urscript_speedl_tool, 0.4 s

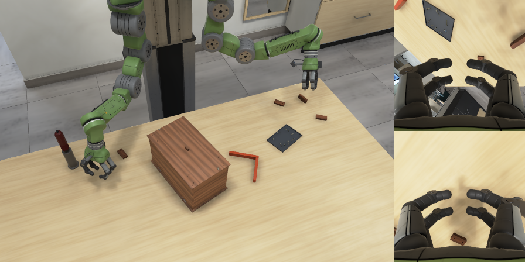R -392 1159 754, -8 97 -24, -94 1 34, 25, tips 18 -20 131, 18 20 130, -18 20 131, -18 -20 130. L 533 1073 1167, 4 80 -60, 45 53 72, 24, tips 18 20 130, 18 -20 131, -18 -20 131, -18 20 131. Base. Camera 1988, 0 76 65, 100 0 0

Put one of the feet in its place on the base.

speedl(in_tool([0.000, 0.000, 0.000, 0.00, 0.00, 0.00]), a=5) # right
rq_move(206) # right
set_thumb([0.000, 0.000, 0.000]) # right
set_index([0.000, 0.000, 0.000]) # right
set_middle([0.000, 0.000, 0.000]) # right
set_ring([0.000, 0.000, 0.000]) # right
speedl(in_tool([0.069, 0.215, 0.016, -0.56, 0.21, 0.72]), a=5) # left
rq_move(207) # left
set_thumb([0.000, 0.000, 0.000]) # left
set_index([0.000, 0.000, 0.000]) # left
set_middle([0.000, 0.000, 0.000]) # left
set_ring([0.000, 0.000, 0.000]) # left
set_base([0.000, 0.000, 0.000])
